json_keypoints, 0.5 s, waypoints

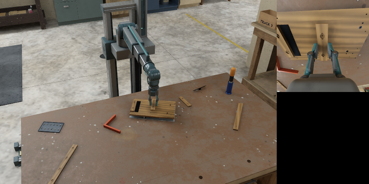R 717 -33 74, 0 0 -100, 48 88 0, 28. Base. Camera 2113 -634 1209, -78 27 -56, 34 94 -2
{"arm": {"points": [716.2, -32.9, 194.2, 705.2, -53.9, 74.1, 728.3, -11.5, 74.3]}, "base": [0.0, 0.0, 0.000]}

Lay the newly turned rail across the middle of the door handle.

{"arm": {"points": [716.8, -35.8, 184.1, 708.1, -52.6, 64.1, 726.5, -18.7, 64.2]}}
